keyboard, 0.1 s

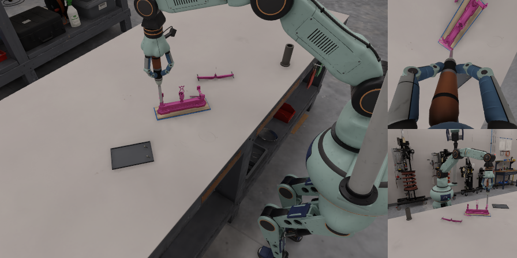R -129 608 852, 0 100 3, 39 3 -92, 22, tips 0 -26 145, 14 6 143, -14 7 143. Base. Camera 836, 0 73 69, 100 1 0

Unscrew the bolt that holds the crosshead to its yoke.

> x14
